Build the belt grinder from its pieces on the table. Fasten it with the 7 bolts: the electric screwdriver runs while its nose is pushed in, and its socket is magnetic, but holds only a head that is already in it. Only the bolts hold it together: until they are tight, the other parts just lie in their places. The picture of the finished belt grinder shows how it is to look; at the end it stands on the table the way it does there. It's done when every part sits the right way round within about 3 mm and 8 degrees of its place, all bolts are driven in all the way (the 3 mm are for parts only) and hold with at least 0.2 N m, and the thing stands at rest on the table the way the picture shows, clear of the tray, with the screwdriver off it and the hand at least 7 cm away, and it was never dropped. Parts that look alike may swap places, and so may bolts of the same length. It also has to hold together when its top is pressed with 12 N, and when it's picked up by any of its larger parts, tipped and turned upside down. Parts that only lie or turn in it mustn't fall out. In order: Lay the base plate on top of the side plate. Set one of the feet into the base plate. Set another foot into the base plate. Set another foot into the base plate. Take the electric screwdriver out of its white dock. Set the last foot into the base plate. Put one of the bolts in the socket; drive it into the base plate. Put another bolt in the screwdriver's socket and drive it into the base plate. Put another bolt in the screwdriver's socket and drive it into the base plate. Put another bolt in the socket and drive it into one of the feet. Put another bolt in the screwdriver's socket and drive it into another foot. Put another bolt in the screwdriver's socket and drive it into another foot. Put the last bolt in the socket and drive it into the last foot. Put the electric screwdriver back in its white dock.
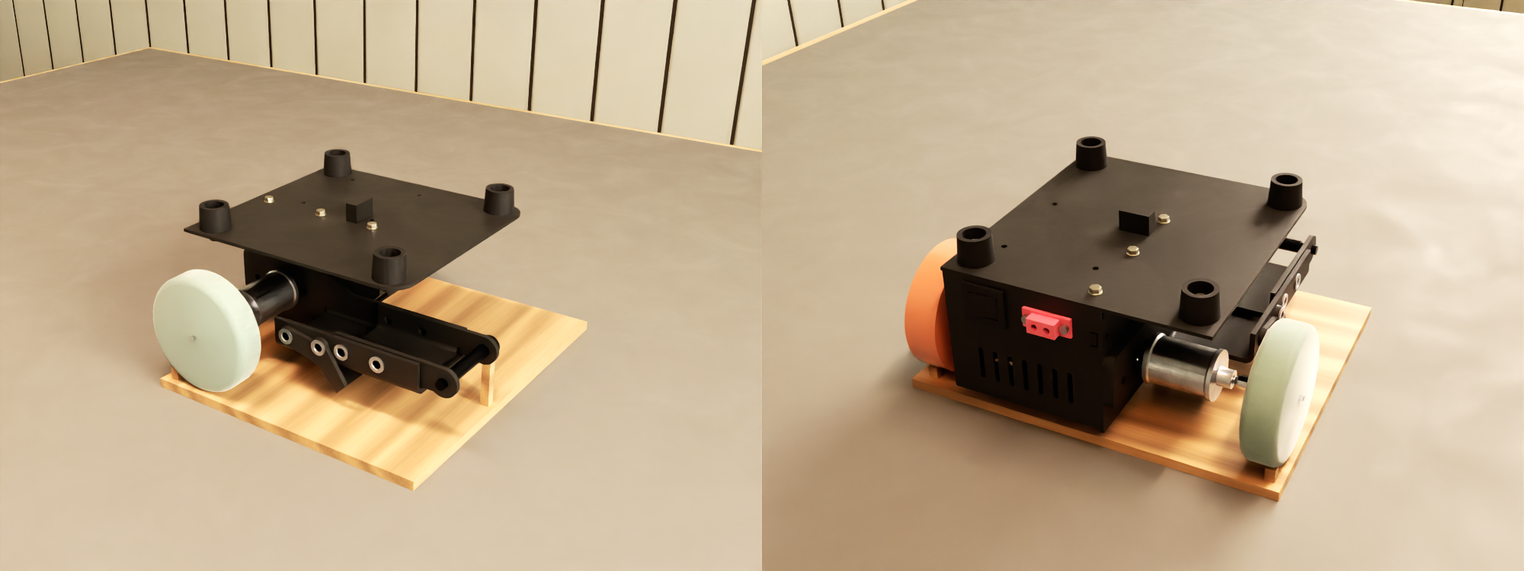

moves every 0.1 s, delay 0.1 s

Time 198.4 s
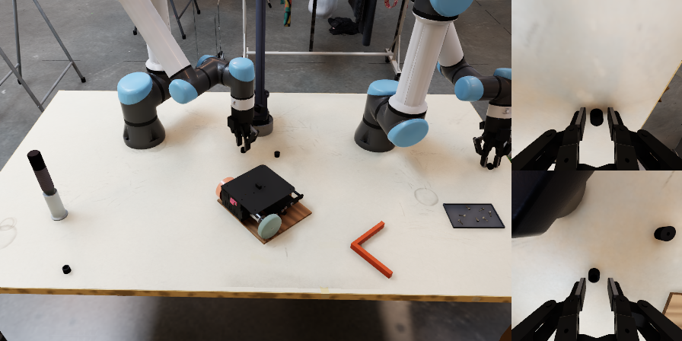C541 R488726548500600500570500428033 L695731528500594466600499498032

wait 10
R500501501
R500502503
R500503504
R500503503
R500504502
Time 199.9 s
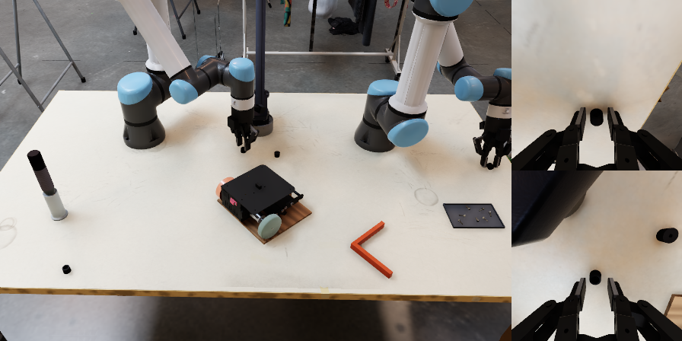C541 R488727549500600500570500428032 L695731528500594466600499498032

R500505501
R500505501
R500505500
R500505500
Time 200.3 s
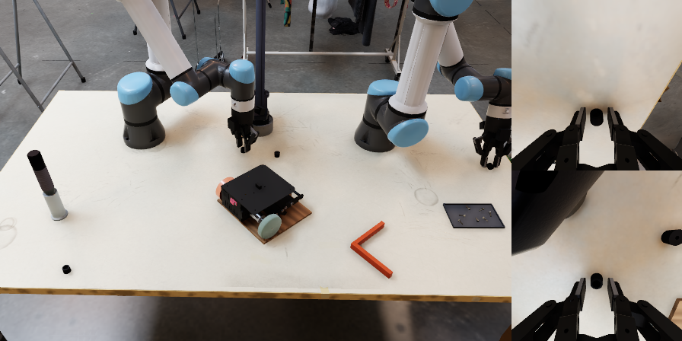C541 R488729549500600500570500428033 L695731528500594466600499498032

R500504500
R500503500
R500503500
hold
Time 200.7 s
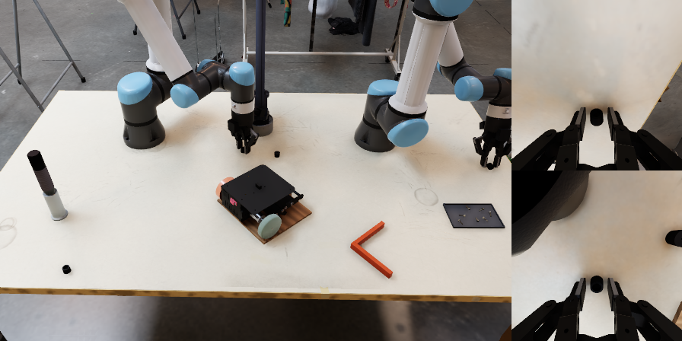C541 R488730549500600500570500428033 L695731528500594466600499498032

R500502500
R500502500
R500503500
R500500500
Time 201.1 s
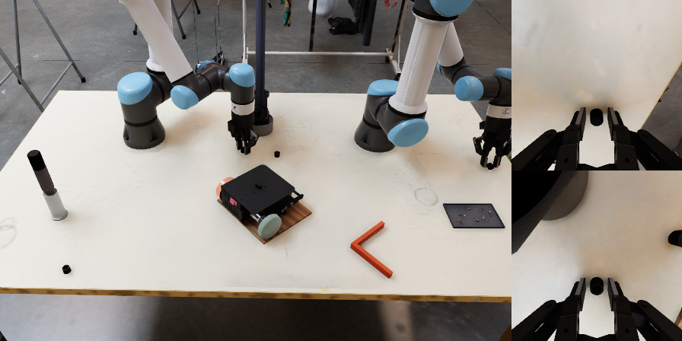C541 R488731549500600500570500428032 L695731528500594466600499498032

hold
hold
hold
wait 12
R500500500500500500467 L500500500500500500468
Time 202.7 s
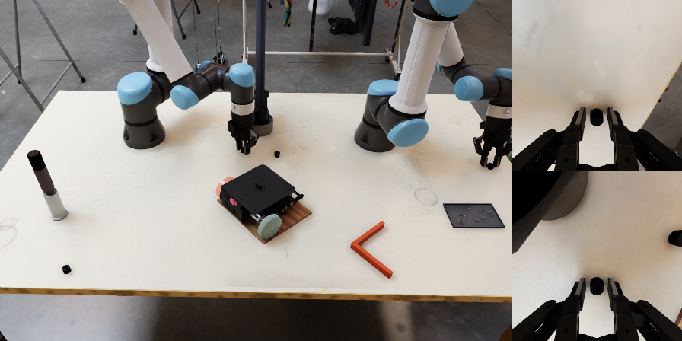C541 R488731549500600500570500428033 L695731528500594466600499498032

hold
hold
L499501500
hold
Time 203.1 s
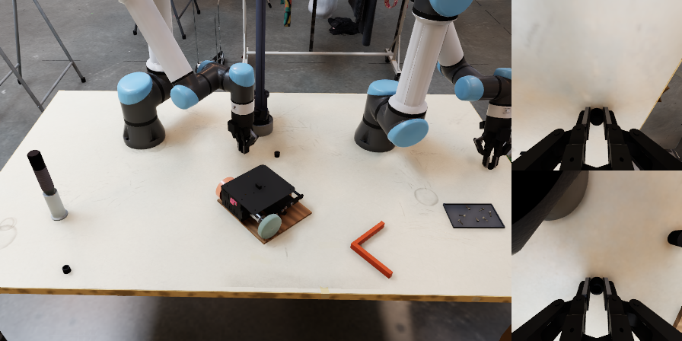C541 R488731549500600500570500428018 L695731529500594466600499498019

hold
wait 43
L500500500
L500496500
L499491499500500501500
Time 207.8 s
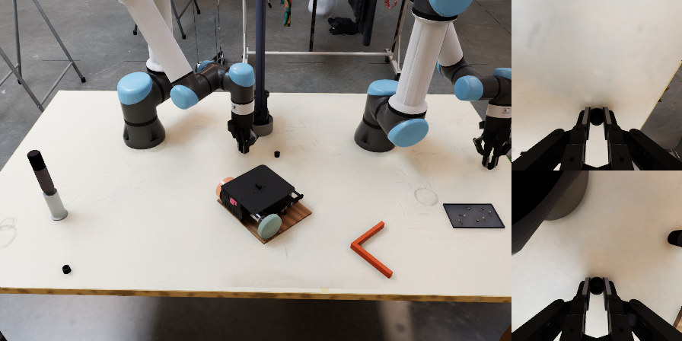C541 R488731549500600500570500428018 L695730529500594466600499498018

L492486497502499502500
L483484495504498503500
L471486491506497506500
L461490488509497508500
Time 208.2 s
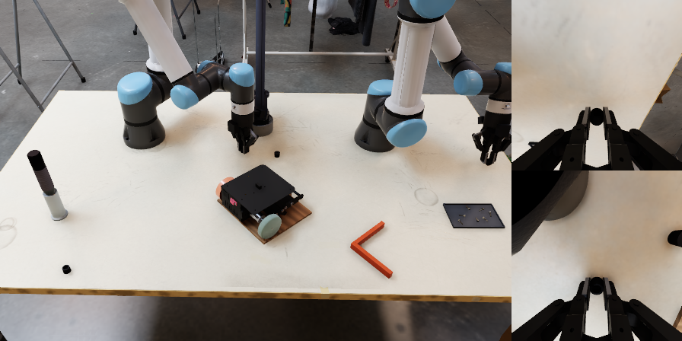C541 R488731549500600500570500428018 L689724527498595469600502501018

L456492486511496509500
L453492485511495509500
L451493485511495509500
L451494485512496509500
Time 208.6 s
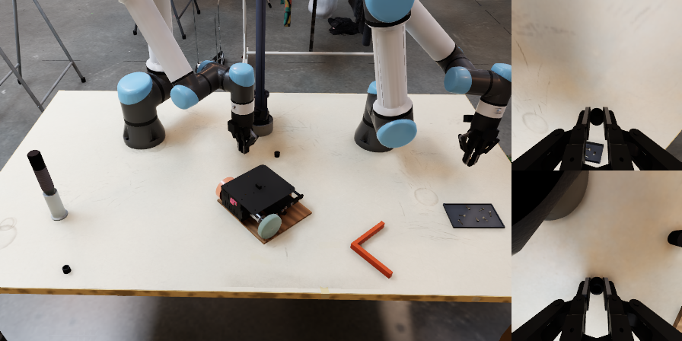C541 R488731549500600500570500428018 L670721521488598484599514509018

L451494485512496510500
L451494485512495509500
L452494485512495508500
L451494484512495509500
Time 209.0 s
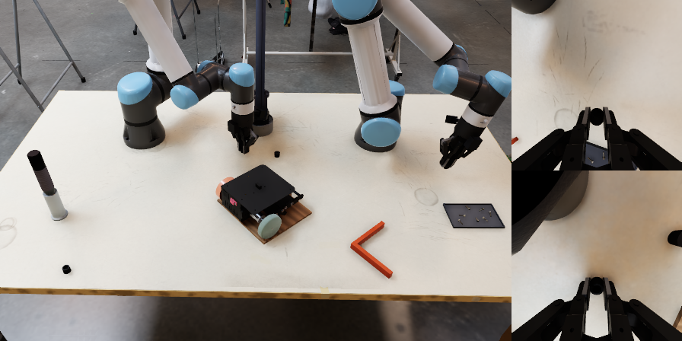C541 R488731549500600500570500428018 L648718514477597500595523520018

L451493484512495509500
L452493484512495508500
L451492484512495508500
L451492485512495508500
